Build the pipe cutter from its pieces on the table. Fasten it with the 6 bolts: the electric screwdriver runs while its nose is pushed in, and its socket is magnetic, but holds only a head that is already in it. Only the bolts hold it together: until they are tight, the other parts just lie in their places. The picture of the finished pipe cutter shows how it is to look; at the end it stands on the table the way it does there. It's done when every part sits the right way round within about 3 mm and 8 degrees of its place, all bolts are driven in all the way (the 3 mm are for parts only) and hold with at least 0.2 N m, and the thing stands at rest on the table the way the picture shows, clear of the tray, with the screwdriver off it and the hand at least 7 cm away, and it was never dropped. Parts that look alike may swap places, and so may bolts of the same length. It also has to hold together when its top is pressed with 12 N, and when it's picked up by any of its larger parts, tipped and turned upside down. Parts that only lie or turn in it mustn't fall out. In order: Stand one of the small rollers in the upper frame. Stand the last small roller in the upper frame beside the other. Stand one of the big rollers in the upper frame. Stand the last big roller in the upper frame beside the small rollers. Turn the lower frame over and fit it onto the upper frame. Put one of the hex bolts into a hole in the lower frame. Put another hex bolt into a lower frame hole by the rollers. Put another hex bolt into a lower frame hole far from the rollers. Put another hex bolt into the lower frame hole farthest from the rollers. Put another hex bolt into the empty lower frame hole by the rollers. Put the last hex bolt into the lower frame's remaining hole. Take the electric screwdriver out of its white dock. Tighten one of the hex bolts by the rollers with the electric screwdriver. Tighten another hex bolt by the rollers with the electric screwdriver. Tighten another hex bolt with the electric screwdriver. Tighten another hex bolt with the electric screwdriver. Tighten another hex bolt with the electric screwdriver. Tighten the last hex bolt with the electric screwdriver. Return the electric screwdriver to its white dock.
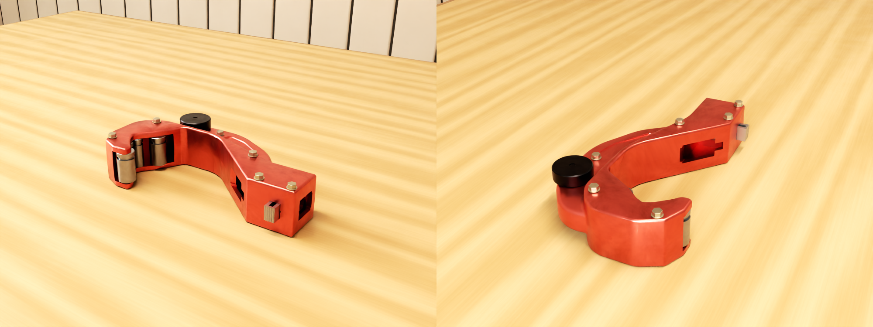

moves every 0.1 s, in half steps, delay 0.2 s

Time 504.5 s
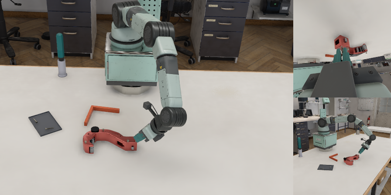C534 R507757558447576538442500418009e523663599

hold
hold
hold
hold
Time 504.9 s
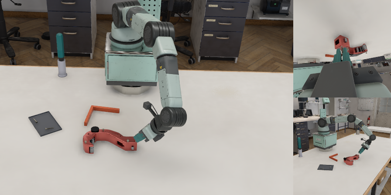C534 R507757558447576538442500418009e523663599

hold
hold
hold
hold
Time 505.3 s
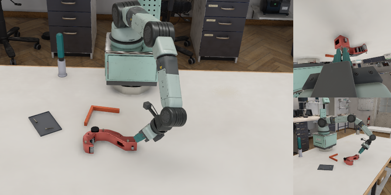C534 R507757558447576538442500418009e523663599

hold
hold
hold
hold
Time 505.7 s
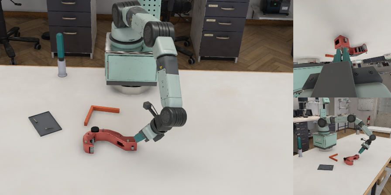C534 R507757558447576538442500418009e523663599

R498502501
hold
R498502501
hold
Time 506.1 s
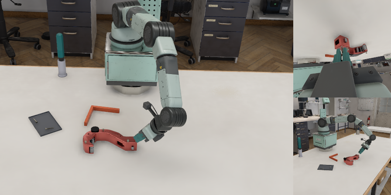C534 R506757558447576538442500418009e523663599

R499502503
R498504501
hold
R500502500
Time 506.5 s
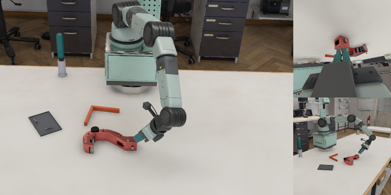C534 R506757558448576538442500418009e523663599

R502502499
hold
R501502502
R501502502
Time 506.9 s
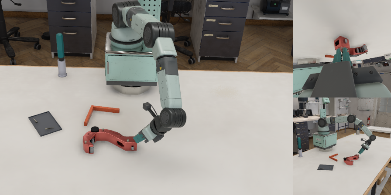C534 R507758558447576538442501418009e523663599

R501502502
R500502500
R500502500
R500502500
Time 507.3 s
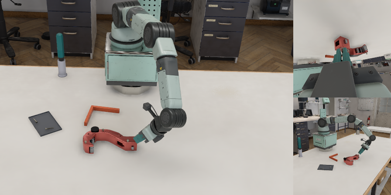C534 R507758558447576537442500418009e523663599

hold
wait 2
Re490500495
hold
hold
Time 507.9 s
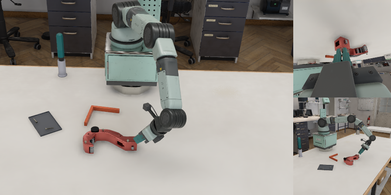C534 R507759558447576538442500418009e523664599

R500500500
hold
hold
hold
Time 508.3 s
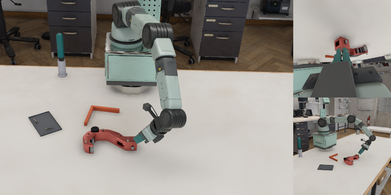C534 R506759558447576538442500418009e521664598

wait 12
R500504500
R500508500
R500512500
R500512500
R500510500
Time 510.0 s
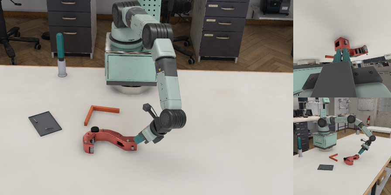C534 R506759558447576538442501418009e521664598

R500510500
hold
hold
R500500500
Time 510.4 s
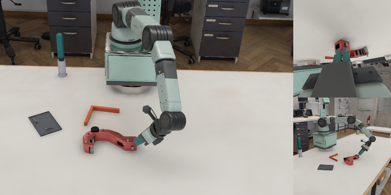C534 R506762558447576538442500418009e521666598

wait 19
R500500500500500500505
hold
hold
hold
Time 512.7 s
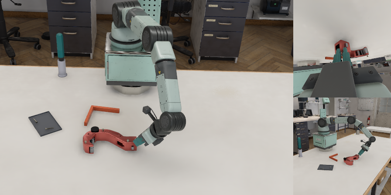C534 R506762558447576538442500418014e521667598

hold
hold
hold
hold
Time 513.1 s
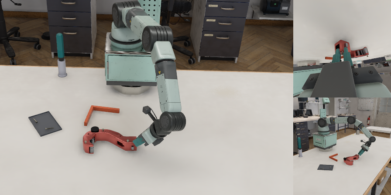C534 R506762558447576538442500418014e521667598

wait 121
R500492500
R500480500
R502468499
R501460502
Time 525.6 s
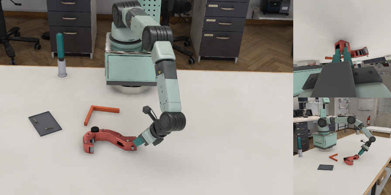C534 R506761558447576538442501418014e521666598

R489454504498496494500
R469450507493490488500
R445454511488482479500
R422466520483476470500
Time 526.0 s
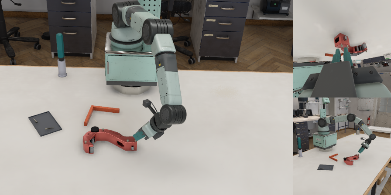C534 R506753558448577537443501418014e521657599

R411474525481472464500
R413480529484470461500
R410482528486470460500
R401482527487470458500
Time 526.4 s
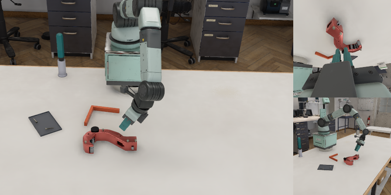C534 R490746562461590519458501409014e507632606

R404488524489470457500
R408496522493470458500e350484539
R407502525496470459500e355504539
R411508525498470460500
